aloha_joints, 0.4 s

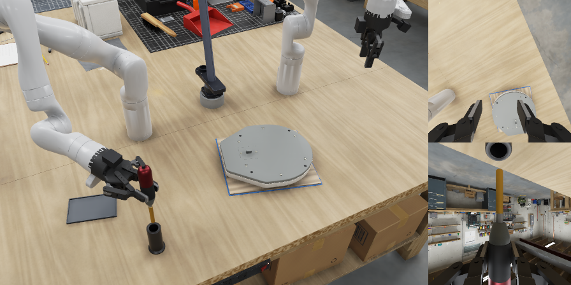R joints -71 46 -29 122 -89 58 -15, 550 -445 1004, 83 54 -17, -54 84 0, 33. L joints 14 9 14 87 -2 84 -62, 438 313 1122, 1 0 -100, 88 -48 1, 58. Camera 1199 -571 1741, -67 32 -67, 44 90 0
[0.241, 0.149, 0.237, 1.524, -0.035, 1.464, -1.078, 0.68, -1.239, 0.812, -0.513, 2.125, -1.549, 1.015, -0.269, 0.39]

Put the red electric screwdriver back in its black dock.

[0.243, 0.148, 0.237, 1.525, -0.033, 1.462, -1.080, 0.68, -1.249, 0.842, -0.528, 2.133, -1.567, 0.992, -0.227, 0.24]
